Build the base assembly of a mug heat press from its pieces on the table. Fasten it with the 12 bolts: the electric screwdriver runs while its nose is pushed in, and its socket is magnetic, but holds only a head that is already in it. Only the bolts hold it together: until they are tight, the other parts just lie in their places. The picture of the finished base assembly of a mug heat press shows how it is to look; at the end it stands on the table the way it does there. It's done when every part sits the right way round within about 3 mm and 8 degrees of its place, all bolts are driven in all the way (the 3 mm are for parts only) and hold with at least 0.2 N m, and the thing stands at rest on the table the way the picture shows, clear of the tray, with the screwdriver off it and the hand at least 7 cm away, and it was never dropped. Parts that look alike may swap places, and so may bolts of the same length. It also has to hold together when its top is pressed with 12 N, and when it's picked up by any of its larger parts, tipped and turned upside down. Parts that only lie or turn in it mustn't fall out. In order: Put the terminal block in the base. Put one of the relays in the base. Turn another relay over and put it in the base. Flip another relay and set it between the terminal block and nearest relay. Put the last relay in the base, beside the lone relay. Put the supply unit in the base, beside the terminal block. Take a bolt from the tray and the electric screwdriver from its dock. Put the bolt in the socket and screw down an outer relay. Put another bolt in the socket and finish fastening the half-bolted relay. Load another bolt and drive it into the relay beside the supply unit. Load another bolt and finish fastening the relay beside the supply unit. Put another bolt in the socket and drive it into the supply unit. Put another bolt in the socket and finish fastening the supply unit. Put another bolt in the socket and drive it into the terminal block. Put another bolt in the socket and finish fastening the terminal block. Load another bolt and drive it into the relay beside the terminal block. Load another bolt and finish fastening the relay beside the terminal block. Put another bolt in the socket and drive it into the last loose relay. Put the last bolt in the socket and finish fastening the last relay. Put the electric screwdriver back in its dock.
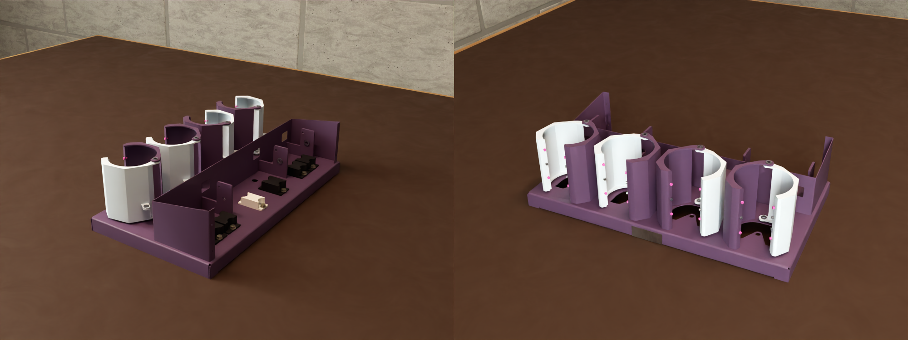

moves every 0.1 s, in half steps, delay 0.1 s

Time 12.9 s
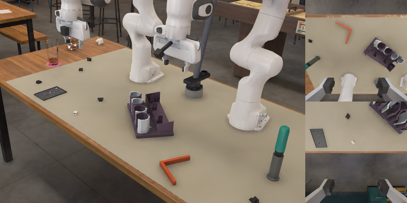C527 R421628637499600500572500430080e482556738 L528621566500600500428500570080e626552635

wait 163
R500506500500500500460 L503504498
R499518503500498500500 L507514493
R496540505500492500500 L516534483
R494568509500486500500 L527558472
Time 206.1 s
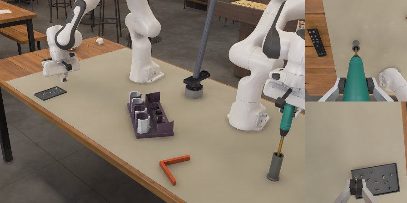C527 R398698694523591465421497439002e459564735 L627642530500600500428500570036e657560643

R604476455452502461500 L425458539500498500500
R603476457452502461500 L408482550502498499500
R601474459452502461500 L406492553503498501500
R600476460454500463500 L404496557501496502500
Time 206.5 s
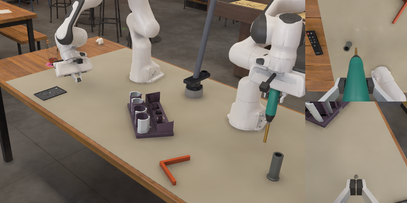C527 R419693685544565438420498441002e461562739 L610636540500600500427500568036e658562648

R598478461456500466500 L404494557e509506506
R598478461459500469500 L405494556501496502500
R596478462465502470500 L404496554501496502500
R593482461473500475500 L404496554501496502500
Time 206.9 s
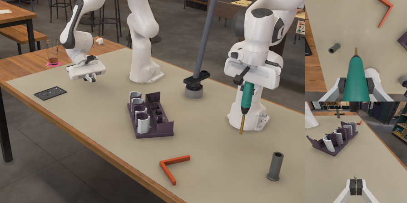C527 R440688677554535423419499442002e459563738 L590636551500600500425500566036e658562648

R588488455480500482500 L404498554501496502500
R573500450486500490500 L406498553501494502500
R557508451 L404496554500494500500
R537510461 L404494554500494500500e479486473
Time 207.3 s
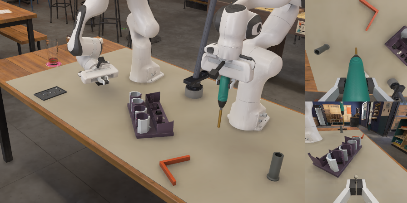C527 R456687667557521421419500442002e459564733 L570636563500600500422501562036e655560646

R523508472 L404496554501494502500
R510504486 L404496554501494502500
L403496556501494502500
R497500499 L402496558501494502500
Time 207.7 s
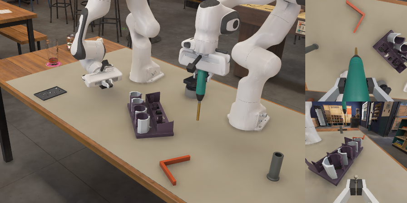C527 R459688663557521421419500442002e459565731 L553635573500600500419501559036e650557642

L403494560501494502500
L406492561501494502500
L408494564500494500500
L413496568500494500500
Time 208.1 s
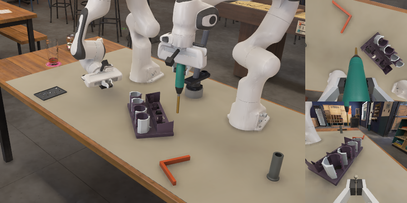C527 R458688663557522421419500442002e459565731 L533634585500600500416500554036e640554638

L417496570501494502500
L418496572501494502500
L419498574501494502500
L422496579501494502500
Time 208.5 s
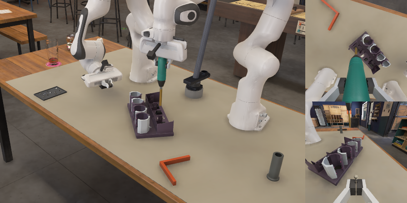C527 R458688663557522421419500442002e459565731 L516634600501600500413501550036e628553635

L424494582501494502500
L424496582500494500500
L426500581500494500500
L426498581501494502500
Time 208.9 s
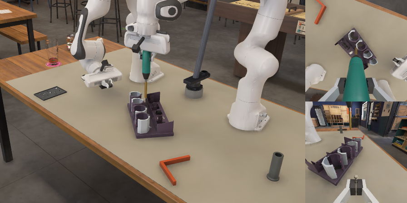C527 R458688663557522421419500442002e459565731 L500633617501600500411501546036e617553633

L427492583501496502500
L425492584501496502500
L424494582501496502500
L427496583501496502500
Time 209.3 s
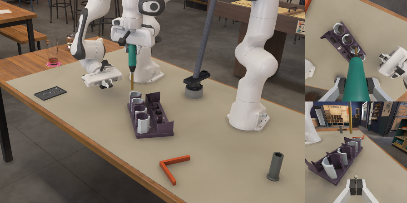C527 R458688663557522421419500442002e459565731 L484632635501600500409500542036e603555632

L430496581499496503500
L431498578
L430498574500498500500
L434500572
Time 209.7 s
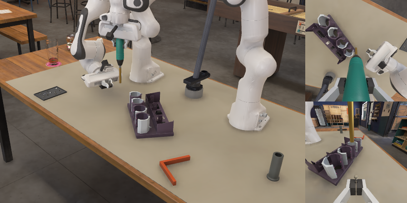C527 R458688663557522421419500442002e459565731 L469632651500600500408500539036e588560632

L441502565501498502500
L459508544
L478512521
L493508507
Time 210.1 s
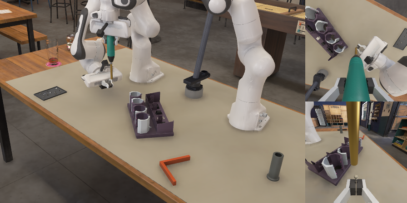C527 R458688663557522421419500442002e459565731 L458633663501600500408500538036e575568634

hold
hold
hold
hold
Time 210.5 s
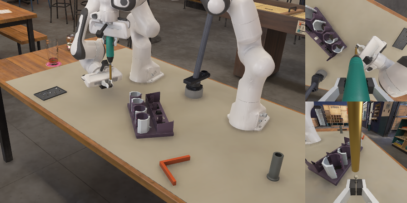C527 R458688663557522421419500442002e459565731 L458634663500600500408500538036e574569634

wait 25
L500502500
L499510498
L499516498
L499516498
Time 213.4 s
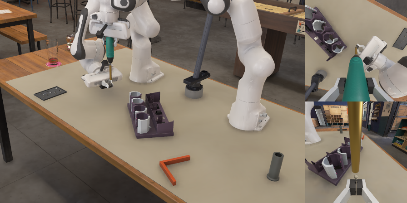C527 R458688663557522421419500442002e459565731 L458635663500600500408500538036e574569634

L498510501
L500506500
L500504500
L500504500
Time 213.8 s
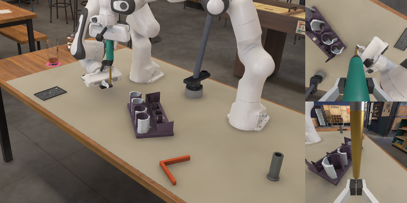C527 R458688663557522421419500442002e459565731 L458639663500600500408500538036e573569634

hold
hold
R500498500
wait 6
L500500500500502500500
L502500499500520500500
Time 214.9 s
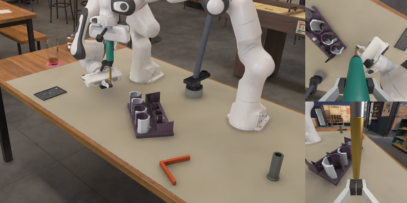C527 R458688663557522421419500442002e460565731 L458639663500600500408500538036e573569634

L502500499500542500500
L500500500500554500500
L498500501500556500500
L499500503500554500500
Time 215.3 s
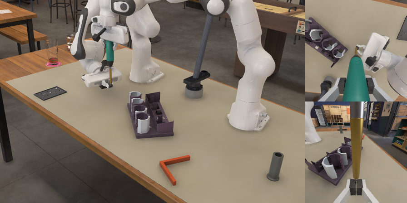C527 R458688663557522421419500442001e460565731 L458639663500600500421500561036e573569633

L500500500500554500500
L500500500501556502500
L500498500500556500500
L500498500500554500500
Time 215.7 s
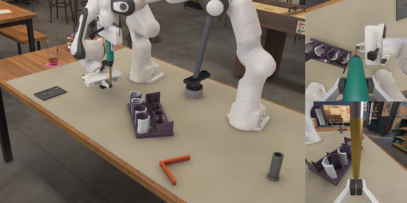C527 R458688663557522421419500442001e459565731 L458639663500600500453500588036e573570632

L500500500500554500500
L500500500501554502500
L500498500500552500500
L500498500500534500500
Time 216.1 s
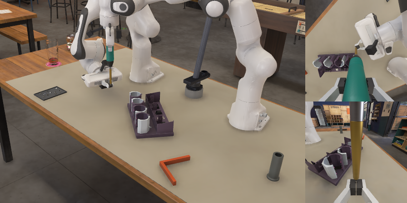C527 R458688663557522421419500442001e460565732 L458640663500600500492500600036e572570631

hold
hold
hold
hold
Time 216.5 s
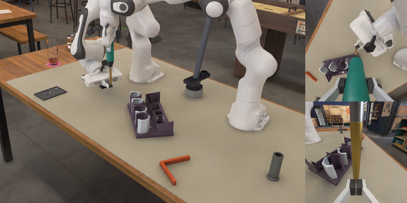C527 R458688663557522421419500442002e460565732 L458640663500600500507500600036e572570630

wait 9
R500500500500500500515
R500500500500500500507
hold
hold
L500498500
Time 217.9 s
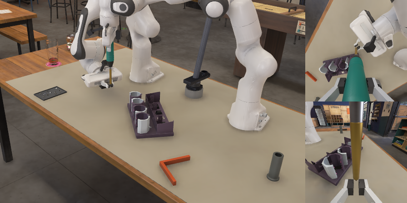C527 R458688663557522421419500442007e460565732 L458640663500600500507500600036e572570630

hold
R499500503
R494498513500498504500
R480496529500498512500
R459494544501494525500
R438496552502490537500 L504498500
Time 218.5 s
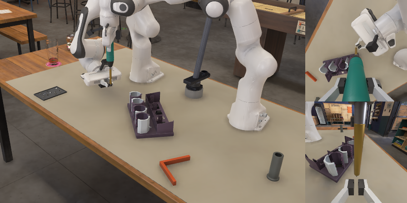C527 R455688667556525421419495441007e461563735 L458640663500600500507500600036e572570630

R417502544501484551500 L516496499500498500500
R401514530503480562500 L535492500500494500500
R394518519504474568500 L563490499500484500500
R395522516508468570500 L586490499500474500500
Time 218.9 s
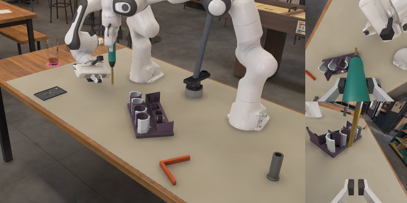C527 R440689675553543427432470433007e463561738 L461640663500600500505500600036e576567630

R398524514510462569500 L602488498500462500500
R400524513512458568500 L607488495499456498500
R402522513512454565500 L608488496499450498500
R405520514515450562500 L606498496501446497500
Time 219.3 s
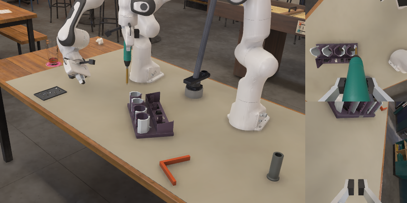C527 R418694679542571443473450418007e461562737 L482638663499600500479500598036e595557634

R405520514518448559500 L598520496501444497500
R404524512520444556500 L587548496499446498500
R399526511524442551500 L571572496499456498500
R395530513526442545500 L554582497499468498500
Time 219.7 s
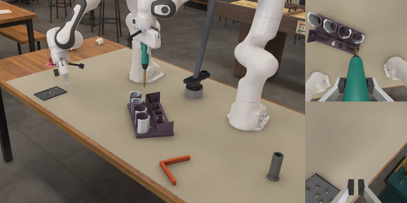C527 R398698682525590466527459413007e458566732 L502643662499600500442499581036e614553640

R395534513524444539500 L537576496501480497500
R401540514524450532500 L522562498500490500500
R407544513522460524500 L511546498
R419542510518470517500 L507532500
